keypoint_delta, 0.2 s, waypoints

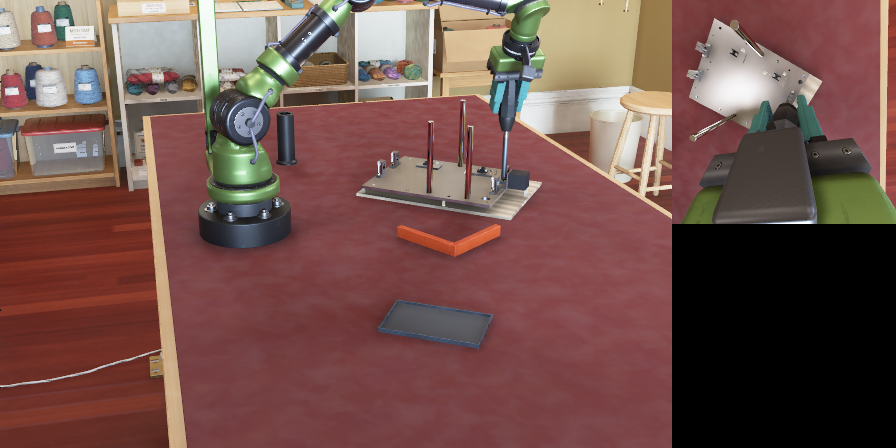R 330 431 1711, -7 92 38, 98 -1 21, 37. Camera 617, 0 37 93, 100 1 0

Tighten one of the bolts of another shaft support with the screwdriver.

R495498499531500513500500493
